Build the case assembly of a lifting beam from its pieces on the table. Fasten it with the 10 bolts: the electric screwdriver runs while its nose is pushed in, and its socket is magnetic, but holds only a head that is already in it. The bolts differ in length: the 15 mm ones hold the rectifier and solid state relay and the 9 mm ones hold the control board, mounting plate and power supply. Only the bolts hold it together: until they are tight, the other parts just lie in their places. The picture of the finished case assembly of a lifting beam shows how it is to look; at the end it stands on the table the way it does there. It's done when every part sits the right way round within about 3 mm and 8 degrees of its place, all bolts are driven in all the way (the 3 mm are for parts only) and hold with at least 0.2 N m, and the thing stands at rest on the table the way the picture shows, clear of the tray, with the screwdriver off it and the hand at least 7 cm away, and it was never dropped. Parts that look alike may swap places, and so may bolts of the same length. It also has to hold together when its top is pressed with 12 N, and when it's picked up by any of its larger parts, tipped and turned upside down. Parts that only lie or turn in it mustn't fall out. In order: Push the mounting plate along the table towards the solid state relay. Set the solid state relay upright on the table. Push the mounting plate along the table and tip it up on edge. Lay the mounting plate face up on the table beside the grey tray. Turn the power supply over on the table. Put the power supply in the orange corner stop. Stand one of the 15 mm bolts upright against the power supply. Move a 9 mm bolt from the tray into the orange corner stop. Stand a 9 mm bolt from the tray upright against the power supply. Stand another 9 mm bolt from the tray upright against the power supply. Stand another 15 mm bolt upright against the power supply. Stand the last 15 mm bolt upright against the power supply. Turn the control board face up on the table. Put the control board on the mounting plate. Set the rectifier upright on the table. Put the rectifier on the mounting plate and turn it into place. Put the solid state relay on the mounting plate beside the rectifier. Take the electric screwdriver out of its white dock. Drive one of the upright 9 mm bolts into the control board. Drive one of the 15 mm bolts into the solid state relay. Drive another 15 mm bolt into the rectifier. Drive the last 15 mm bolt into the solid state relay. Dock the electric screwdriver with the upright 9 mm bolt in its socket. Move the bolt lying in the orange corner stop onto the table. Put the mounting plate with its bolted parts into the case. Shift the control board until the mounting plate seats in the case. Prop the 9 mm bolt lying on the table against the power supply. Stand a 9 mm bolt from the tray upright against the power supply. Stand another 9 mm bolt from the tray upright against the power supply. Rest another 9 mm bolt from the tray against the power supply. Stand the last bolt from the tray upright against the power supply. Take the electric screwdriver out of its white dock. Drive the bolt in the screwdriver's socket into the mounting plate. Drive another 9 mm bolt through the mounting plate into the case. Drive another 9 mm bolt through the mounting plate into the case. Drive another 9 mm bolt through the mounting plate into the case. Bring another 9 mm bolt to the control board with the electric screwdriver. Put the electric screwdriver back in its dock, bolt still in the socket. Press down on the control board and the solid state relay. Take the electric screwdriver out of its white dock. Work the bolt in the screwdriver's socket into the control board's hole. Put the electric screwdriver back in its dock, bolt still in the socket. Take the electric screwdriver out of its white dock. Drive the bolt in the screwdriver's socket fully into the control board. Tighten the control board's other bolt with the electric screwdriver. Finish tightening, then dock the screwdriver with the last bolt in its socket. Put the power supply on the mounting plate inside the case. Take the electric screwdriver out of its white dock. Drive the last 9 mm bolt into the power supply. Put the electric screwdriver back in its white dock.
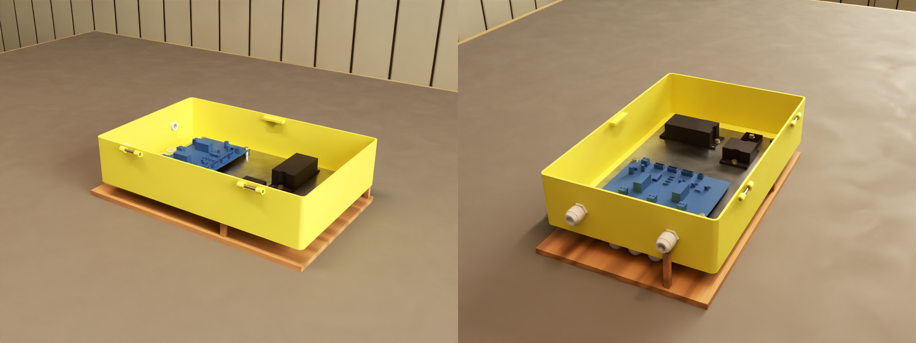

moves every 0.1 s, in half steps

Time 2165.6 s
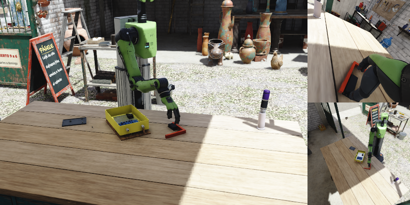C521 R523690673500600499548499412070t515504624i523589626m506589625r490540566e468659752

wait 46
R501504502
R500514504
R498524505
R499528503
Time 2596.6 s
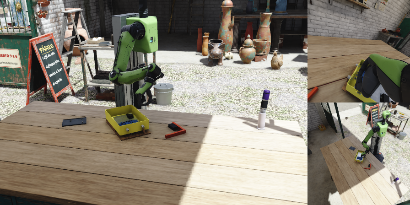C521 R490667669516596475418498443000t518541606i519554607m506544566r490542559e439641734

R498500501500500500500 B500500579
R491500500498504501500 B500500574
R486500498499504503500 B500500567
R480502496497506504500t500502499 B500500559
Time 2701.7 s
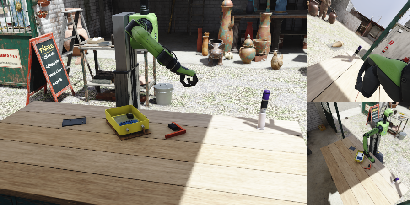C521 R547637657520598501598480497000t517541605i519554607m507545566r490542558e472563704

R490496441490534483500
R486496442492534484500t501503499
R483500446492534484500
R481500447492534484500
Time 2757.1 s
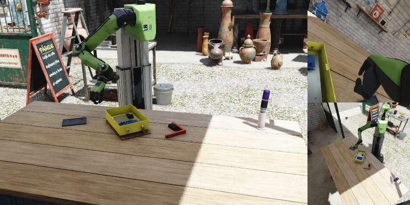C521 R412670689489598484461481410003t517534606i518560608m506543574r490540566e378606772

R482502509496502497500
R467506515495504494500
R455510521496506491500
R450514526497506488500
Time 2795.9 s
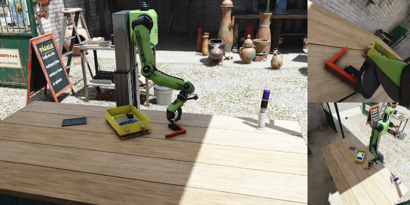C521 R525698679496600498413496450000t517536606i518558608m507543574r490540566e490633735

R500492500
R500488500499500503500
R500486500
R501482502
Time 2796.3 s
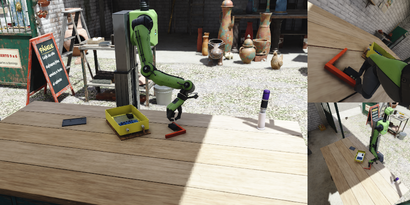C521 R525695679495600497414495450000t517536606i518558608m507543574r490540566e489633734

R501482502499500503500
R500488500
R500496500
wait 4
Rt500496505i498505506
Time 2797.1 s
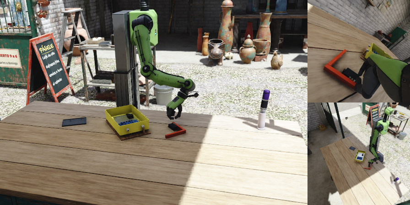C521 R525693679494600497414494450000t517536606i518558608m507543574r490540566e489633734

Rt500483514i497519515
Rt501465518i496536516
Rt501459511i498537508
Rt498470503i500527500
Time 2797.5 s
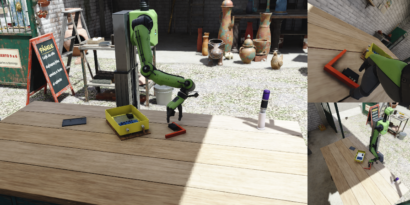C521 R525693679494600497414494450050t518503625i514593626m507544574r490540566e489633734

Rt497484498
Ri501505499
hold
hold
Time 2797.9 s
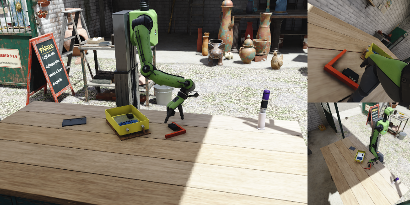C521 R525693679494600497414494450072t515488623i515606624m507544574r490540566e489633734

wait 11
R500494500
R500480500e497486499
R500462500e497466499
R500450500e498450501
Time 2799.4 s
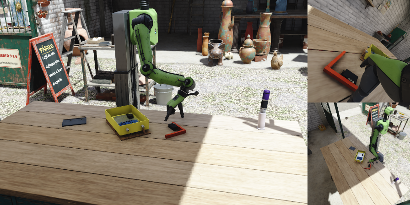C521 R525689679494600497414493450072t515488623i515606624m507544574r490540566e489630734

R498448501e498446501
R498456501e498452501
R500470500
hold
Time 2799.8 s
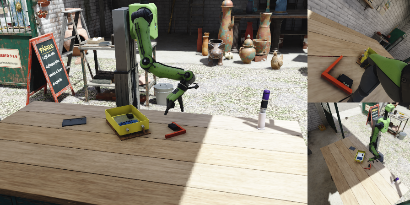C521 R525680679494600497414493450072t515488623i515606624m507544574r490540566e489621734

hold
hold
hold
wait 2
R500496500t500511502i500495502
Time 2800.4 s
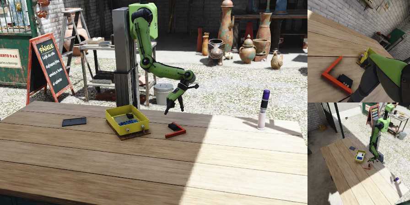C521 R525680679494600497414493450072t515488623i515606624m507544574r490540566e489621734

R500482500498500501500t500517502i500488502
R500466500497498504500
R500452500497498504500t500510500i500488500
R499448503495496503500t500509499i500490499
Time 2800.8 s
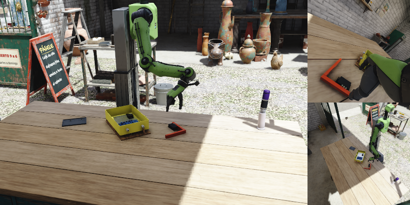C521 R525674678493600495414491449048t515505625i515592626m507544574r490540566e487620732

R499460503493492499500t500510500i500490500
R499476503493490499500t500511500i500488500
R498488501t500511500i500487500
Rt500509500i500488500
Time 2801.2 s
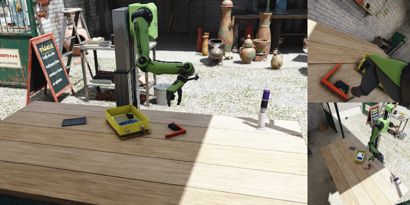C521 R525668679493599490417489445028t515517625i515577626m507544574r490540566e483619731

Rt500509500i500488500
Rt500509500i500488500
Rt500510500i501487500
R501500502t499511500i500494500 B500500499
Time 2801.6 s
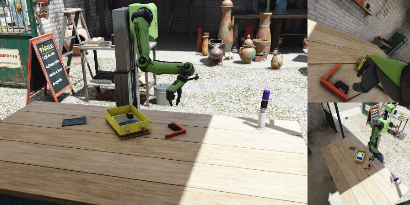C521 R525668679493599490417489446009t515528625i516562626m507544574r490540566e483619731

R497500499t499505500i500496500 B500500494
R489502496498502501500t500503499 B500500485
R477504489495506504500t501507498i501491498m500500499r500500499 B500500475
R467506487496508506500t500502500i500499500m499500500r500500501 B500500465
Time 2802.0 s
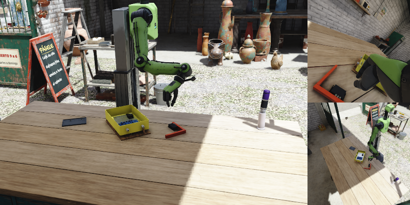C521 R520668677492599490415488449001t515535624i516558626m507544574r490540566e478619730

R464506484496510506500i500501500 B500500456
R465506486496510506500r500500501 B500500448
R466506489496508506500 B500500441
R468504493496506506500 B500500434
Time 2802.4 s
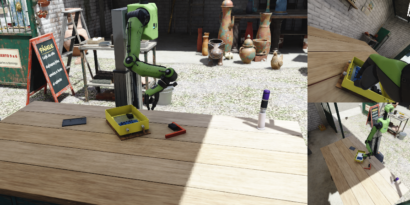C521 R491669669485598490407483467000t515536625i516557625m506544574r490540566e461618729

R469504495498506505500 B500500428
R471504496498506505500 B500500423
R475504499498506505500 B500500419
R479504499500506504500 B500500416
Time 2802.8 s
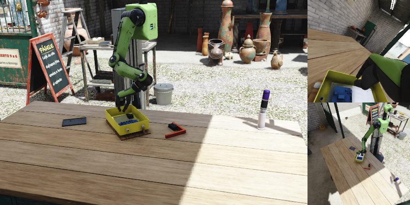C521 R444670669478597494403478495000t515536625i516557625m506544574r490540566e437617734

R485502501499504503500 B500500415
R489500501499502503500 B500500414
R495500503 B500500415
B500500416
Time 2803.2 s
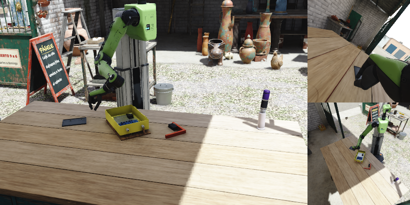C521 R402671681476597500405476521000t515536625i516557625m506544574r490540566e413617745

R504500500 B500500419
R508498498499498498500 B500500424
R515496495499496498500 B500500429
R519494493498496496500 B500500435
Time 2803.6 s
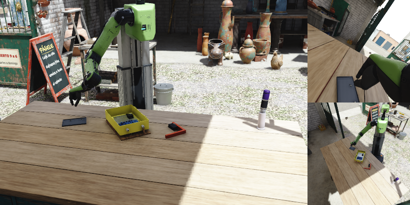C521 R372671699477597504411477540000t515536625i516557625m506544574r490540566e395617760

R523494492498496496500 B500500442
R525494488498494496500 B500500450
R526494485497492495500 B500500458
R528492480497492495500 B500500468
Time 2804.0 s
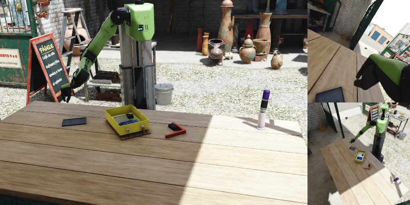C521 R357670713481598505415481550000t515536625i516557625m506544574r490540566e386618772

R530492479497492493500 B500500477
R532494478497492493500 B500500487
R532494478497492493500
R530494479497492493500
